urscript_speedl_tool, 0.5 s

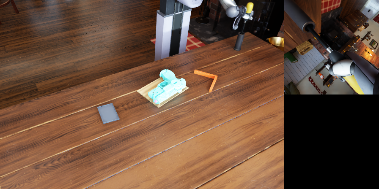R 678 655 1439, 98 21 -7, 3 18 98, 0, tips 31 50 88, 16 28 67, 5 26 65, -7 22 61. Base. Camera 884, 1 67 74, 100 -1 0

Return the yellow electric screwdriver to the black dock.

speedl(in_tool([0.013, 0.003, 0.003, 0.00, 0.00, 0.00]), a=5)
rq_move(255)
set_thumb([0.000, 0.000, 0.000])
set_index([0.000, 0.000, 0.000])
set_middle([0.000, 0.000, 0.000])
set_ring([0.000, 0.000, 0.000])
set_base([0.000, 0.000, 0.000])
